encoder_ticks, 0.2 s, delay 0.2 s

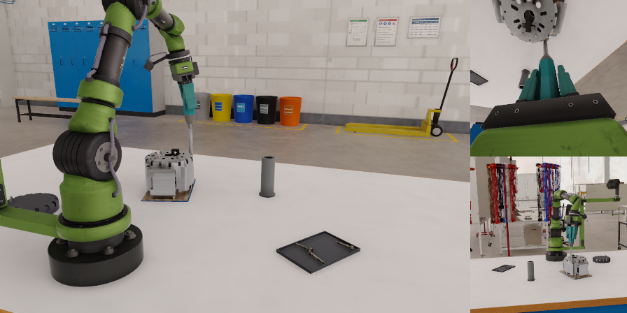R joints 5 22 19 80 -45 89 41, 470 28 253, 14 -17 -98, 77 63 0, 36. Camera -504 -452 383, 91 31 -26, 33 -94 1
2108,2295,2261,2956,1538,3061,2510,36

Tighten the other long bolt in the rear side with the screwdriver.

2109,2292,2260,2942,1539,3079,2496,26
